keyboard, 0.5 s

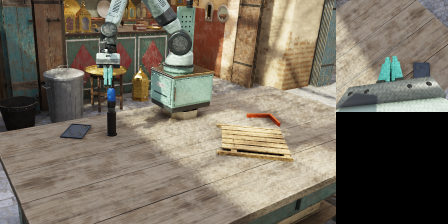R -228 391 1372, 6 83 -56, -99 0 -11, 6. Camera 645, 2 35 94, 100 -4 0

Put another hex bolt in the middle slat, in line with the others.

> d83 f1 s51 i14 j2 x6
